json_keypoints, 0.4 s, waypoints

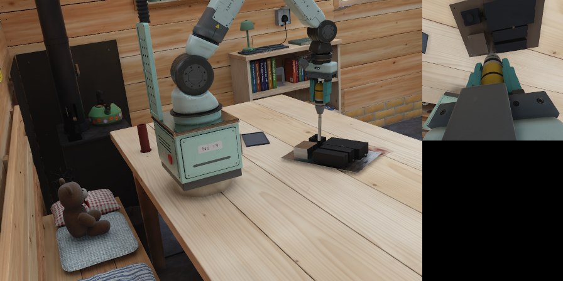R 432 -59 222, -4 4 -100, 44 -90 -5, 36. Camera -417 -1296 622, 32 89 -33, 92 -37 -11
{"arm": {"points": [436.5, -63.5, 342.2, 419.7, -33.7, 223.9, 444.0, -83.5, 220.9]}}

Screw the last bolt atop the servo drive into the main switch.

{"arm": {"points": [478.3, -96.5, 363.3, 472.4, -87.0, 243.4, 481.2, -105.0, 243.2]}}
